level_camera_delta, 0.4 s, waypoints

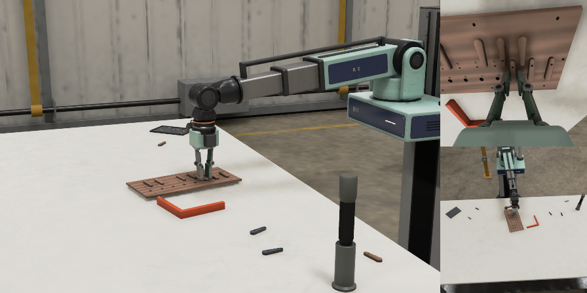R -51 569 1840, 0 100 0, 88 0 48, 14. Base. Camera 601, 0 26 97, 100 1 0

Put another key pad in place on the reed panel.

R500503500500500500514 B500500500
